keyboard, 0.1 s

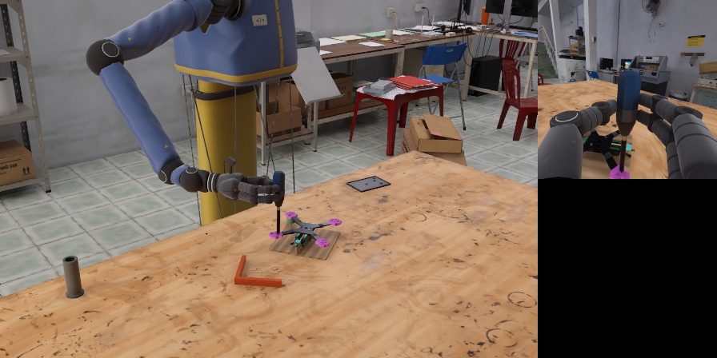R 19 692 1601, 97 2 -25, -25 -2 -97, 28, tips 0 -26 176, 15 24 177, -15 24 178. Base. Camera 893, 0 38 93, 100 0 0

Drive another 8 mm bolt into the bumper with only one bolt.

> x15
